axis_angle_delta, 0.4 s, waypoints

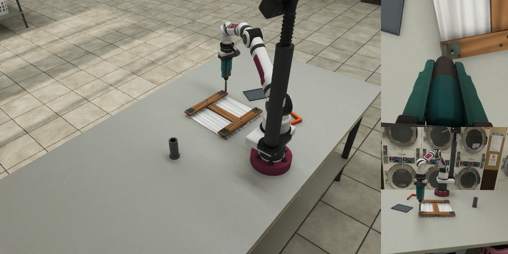R 453 -273 143, 0 0 -100, 36 93 0, 27. Camera -442 906 975, 55 -55 -62, -73 -68 -5

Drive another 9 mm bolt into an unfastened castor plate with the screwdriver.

position: 0.0 0.1 -0.8; rotation: -0.92 -0.09 0.38 0.2; gripper: 0.0
